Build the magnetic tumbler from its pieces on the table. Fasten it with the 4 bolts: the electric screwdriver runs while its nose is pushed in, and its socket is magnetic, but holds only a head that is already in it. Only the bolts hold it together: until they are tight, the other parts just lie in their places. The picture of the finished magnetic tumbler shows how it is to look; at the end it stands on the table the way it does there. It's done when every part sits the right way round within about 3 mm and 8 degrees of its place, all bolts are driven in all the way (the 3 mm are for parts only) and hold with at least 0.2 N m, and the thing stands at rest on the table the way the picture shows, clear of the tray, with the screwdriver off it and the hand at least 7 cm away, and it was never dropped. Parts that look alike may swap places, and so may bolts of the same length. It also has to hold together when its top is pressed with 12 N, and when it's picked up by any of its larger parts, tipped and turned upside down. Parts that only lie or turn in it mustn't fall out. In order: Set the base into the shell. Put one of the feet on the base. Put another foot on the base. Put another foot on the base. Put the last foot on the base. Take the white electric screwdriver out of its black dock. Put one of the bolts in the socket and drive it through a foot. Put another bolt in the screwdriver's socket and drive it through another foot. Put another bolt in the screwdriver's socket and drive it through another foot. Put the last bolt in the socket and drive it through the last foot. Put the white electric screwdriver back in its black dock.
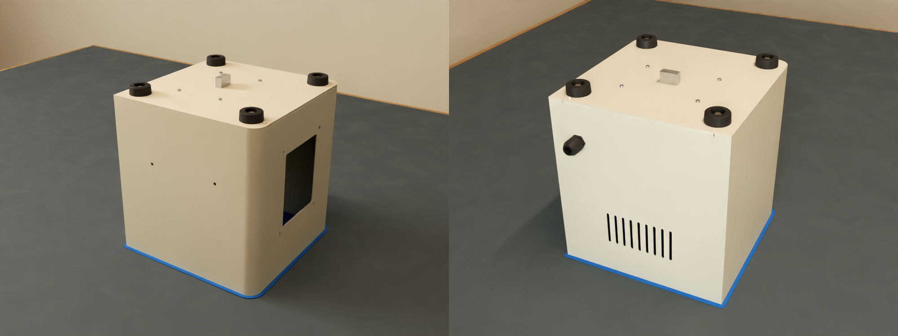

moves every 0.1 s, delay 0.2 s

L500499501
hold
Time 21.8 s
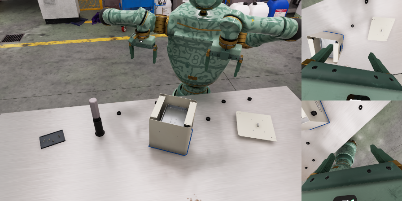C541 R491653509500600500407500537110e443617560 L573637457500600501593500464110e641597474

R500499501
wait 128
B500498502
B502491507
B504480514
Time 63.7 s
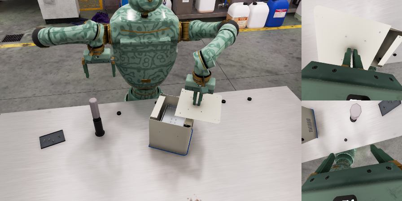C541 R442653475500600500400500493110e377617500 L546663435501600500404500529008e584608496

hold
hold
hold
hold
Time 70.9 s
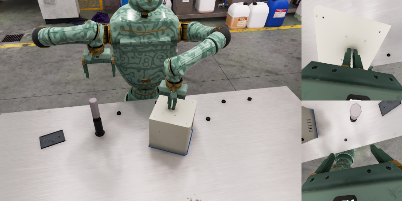C541 R442653475500600500400500493110e377617500 L522675442500600500405500531008e576613490

hold
L500500501
L501493502
L502481504500499500500
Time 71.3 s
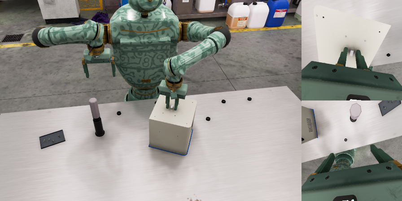C541 R442653475500600500400500493110e377617500 L522675442500600500405500531026e576613490

L511474510500494500500
L526476520500486500500
L537484528501479500504
L541491532501476500500e541492527
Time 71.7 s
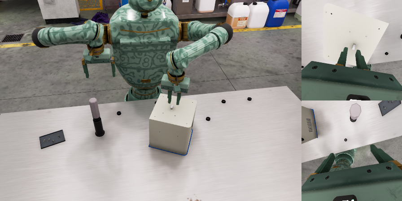C541 R442653475501600500400501493110e377617500 L526667445500600500403500524026e578609493

L541496533501475499500
L541500534501474499500
L542505533501474500500
L543507531501475500500
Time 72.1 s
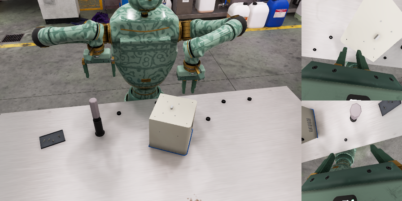C541 R442653475500600500400501493110e376617501 L543664459500600500401500489030e595606504

L542509531501475499503
L541511533501474499500
L540513533500474500500
L540515534500474500500
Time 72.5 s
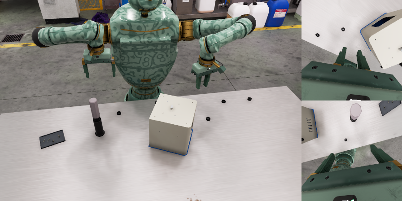C541 R442653475500600500400501493110e376617501 L561667472500600500412500453033e612611519

L540518534501474499504
L539521532501474499500
L537524531501475499500
L535526530501475499500
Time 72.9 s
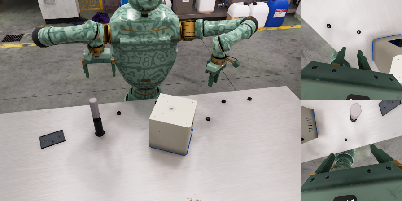C541 R442653475501600500400501493110e376617501 L578674486500600500436500423037e625621538

L533529528501474499503
L532534526501474500500
L530538523501474500500
L527542521500474499500
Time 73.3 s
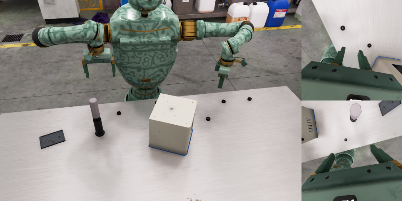C541 R442653475501600500400501493110e376617501 L593686497500600501469500405040e630635557

L521543517500476499500
L516544512500480499500
L511539507500487499500e499499506
L506530504500494499500
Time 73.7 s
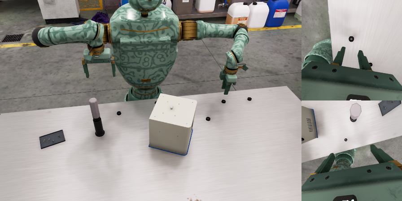C541 R442653475500600500400500493110e376617501 L603704505499600501506501400040e629645572

L502519503500498500500
L500508502
hold
hold
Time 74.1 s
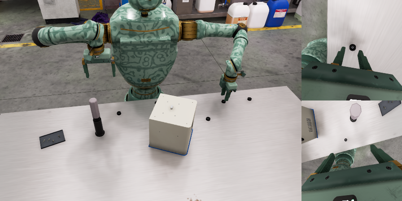C541 R442653475500600500400500493110e376617501 L606716507500600501515501401040e629644573

hold
hold
L500500500
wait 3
L500503500
L501511499e502494493
L502516498
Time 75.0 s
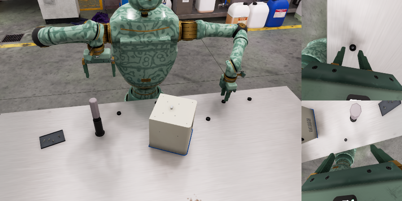C541 R442653475500600500400500493110e376617501 L606716507500600501514501401040e629644573

L502513499
L501507500
hold
hold
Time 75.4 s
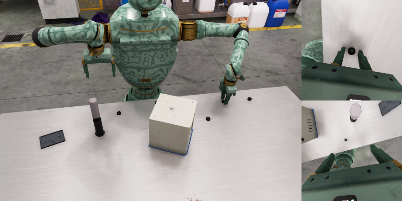C541 R442653475500600500400500493110e376617501 L606722506500600501514501401040e630643570

L500500500500500500478
hold
hold
hold
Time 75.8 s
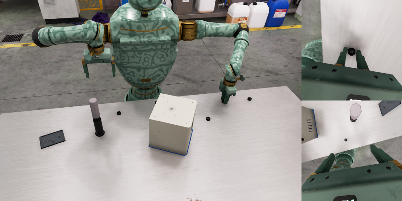C541 R442653475500600500400500493110e376617501 L606722506500600501514501401023e630642570

hold
L500500500500500500493
L500500500500500500504
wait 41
L499497500
L497485499500501500500
L493472495500504500500
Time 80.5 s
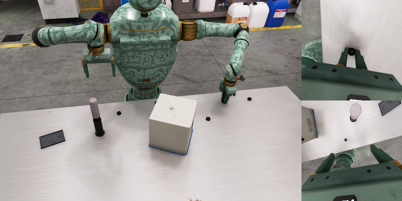C541 R442653475500600500400500493110e376617501 L606722506500600501514501401023e630642570

L486463488500512500500
L480460481500520500500
L474461476500525500500
L471464474500527500500
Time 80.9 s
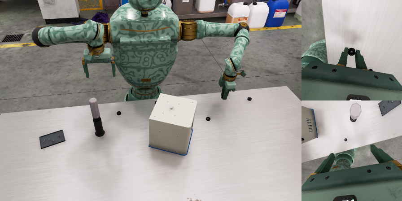C541 R442653475500600500400500493110e376617501 L602709502500600501502501400023e630641569

L469466474500528500500
L468468474500528500500
L467470473500527500500
L466471472500527501500
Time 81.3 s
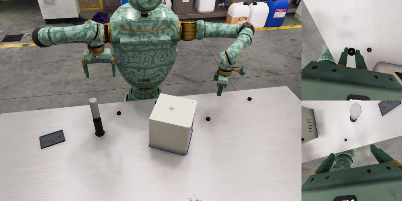C541 R442653475500600500400500493110e377616501 L588692490501600501457501410023e629633549

L465472471500527501500
L465472471500527500500
L465473471499527500500
L465474470499527501500
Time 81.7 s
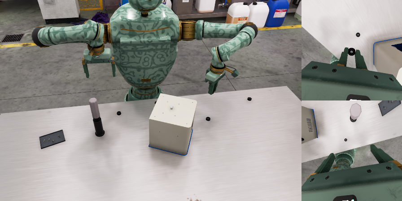C541 R442653475500600500400500493110e377616501 L575682479501600501428501430023e625627534

L464476469499527501500
L463480470500526500500
L464486471500522500500
L468493473499517501500
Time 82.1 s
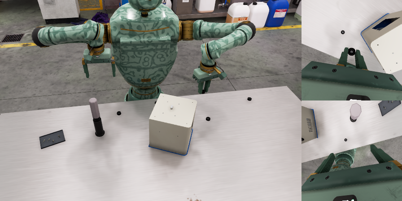C541 R442653475500600500400500493110e377616501 L559671466500600501406501465023e614618517

L478504481499510501500
L488511489
L496509495499500500500
hold
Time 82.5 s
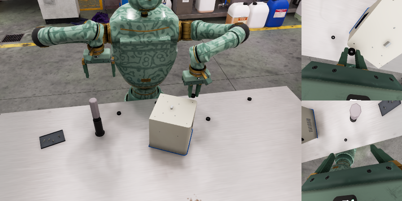C541 R442653475500600500400500493110e376617501 L547671456500600501401500486023e600615503

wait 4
L500499501
hold
L500500500
L500501498
L501502496
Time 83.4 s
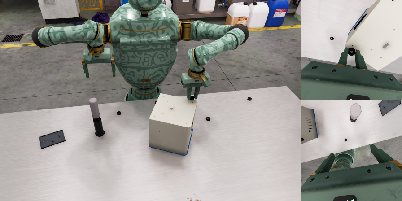C541 R442653475500600500400500493110e376617501 L546671455500600500401500486023e600616503

L501502495
L501502495
L501503496
L501503497
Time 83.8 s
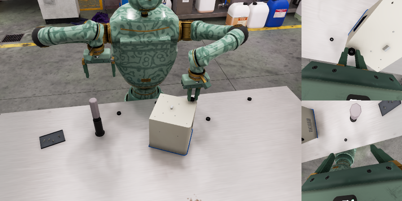C541 R442653475500600500400500493110e376617501 L547672454500600500401500486023e600616503

L500503499
L500503500
L500503501
L500503501
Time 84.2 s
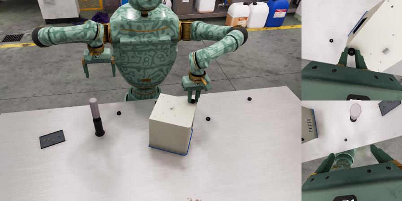C541 R442653475500600500400500493110e376617501 L547674452500600500401500486023e599617502

L500499501
hold
hold
hold
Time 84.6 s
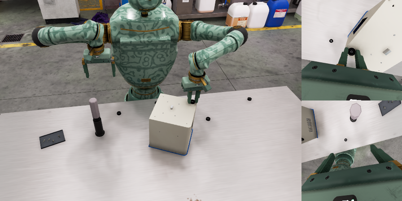C541 R442653475500600500400500493110e376617501 L547674452500600500401500486023e599617502

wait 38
L500500501500500500514
hold
hold
hold
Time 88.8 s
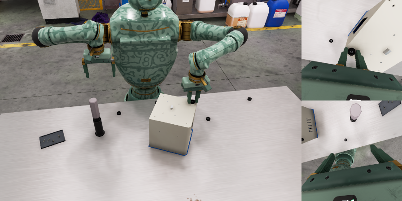C541 R442653475500600500400500493110e376617501 L547674452500600500401500486037e599617502

R501500501 L501497501
R504501503 L504487503500499500500
R507506506500501500494 L511479507500496500500
R510522508500505500500 L525483516500489500500
R511537509500508500483 L537492524500481500500
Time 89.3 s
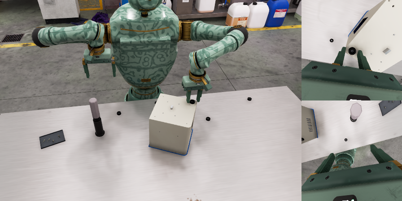C541 R443653475500600500400500493110e377617500 L548672453500600500401500485037e600616503

R512543508500510500500 L543501526500476500500
R511543507500511500484 L544507526501475500500
R510544507500511500500 L544512526501474500500
R510544507500511500484 L544515526500473500500
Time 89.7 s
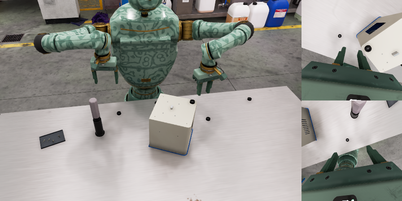C541 R447667478500600500400500504088e378624497 L562668461500600500408500461037e611616514

R509544507499511499500 L543516526500473499500
R509545507499511499484 L541516526501474499505
R507546507500511500500 L540516526501474500500
R506544506500511500500 L541516526501474500500
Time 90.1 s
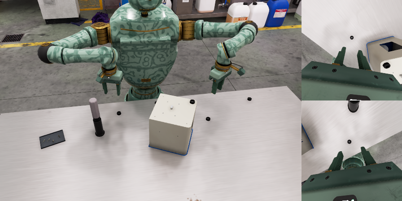C541 R452687481500600500402500521056e380635494 L581674472500600500430500428037e623623531

R506539504499508500500 L541517527501474499497
R504535503500506499500 L541518527500473499500
R502527501500503499500 L540519526500474499500
R501520500 L540520526501474500500
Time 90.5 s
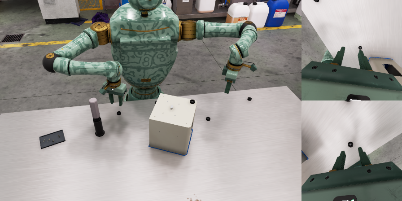C541 R455706483499600500407499536040e383647492 L598681483500600500463500407039e629631548

R501510500 L540521526501474500500
L540522525500474499500
R500499501 L540523524500474499504e497514528
L539524522500474500500
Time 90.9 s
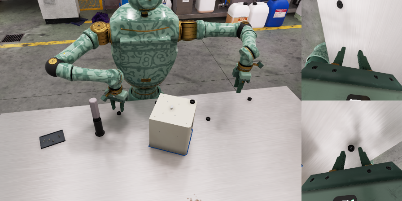C541 R455715483500600500408500538040e384652492 L616690493499600501502501400039e630638564

L538526522500474500497
L537527522500475499500e496510517
Re501500502 L533529521500479499500
L527529516500484499500e497508508
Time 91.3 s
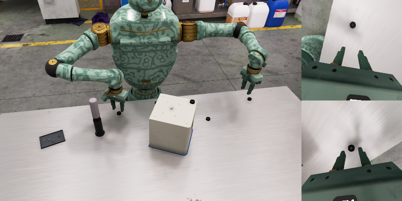C541 R455715483500600500407500538040e383653492 L635702504499600500545501411040e628644577

Re501498502 L518525512500491499500
L510521507e498509502
L504509503
L501503502500500500500
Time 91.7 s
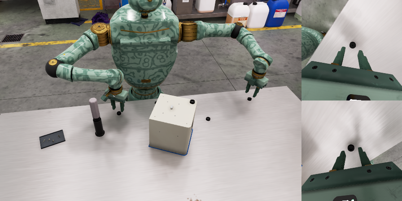C541 R455715483500600500407500538040e383653492 L645714510499600501562501421040e628646579

hold
hold
hold
hold
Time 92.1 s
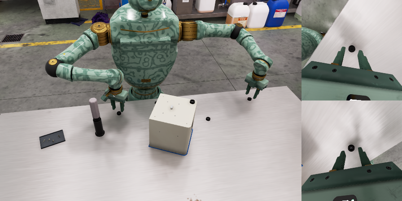C541 R455715483500600500407500538040e384653492 L646716511500600501562501421040e627647580

hold
L499500500
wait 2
R500504500
R501512501
R502516501
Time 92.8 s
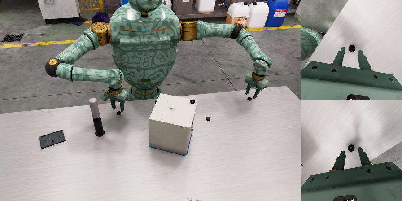C541 R455715483500600500407500538040e384653492 L646716511500600501562501421040e627647580

R502513500
R501507500
R500503500
hold
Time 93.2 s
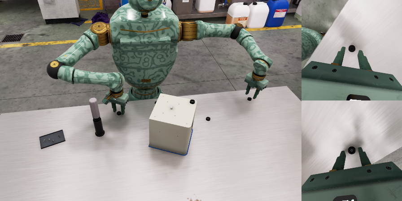C541 R456721483500600500407500538040e385656492 L646716511500600501562501421040e627647580

hold
R499499501500500500478
hold
hold
R500500500
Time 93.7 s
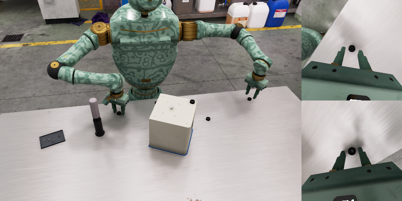C541 R456721483500600500407500538040e385656492 L646716511500600501562501421040e627647580

hold
hold
hold
R500500500500500500494
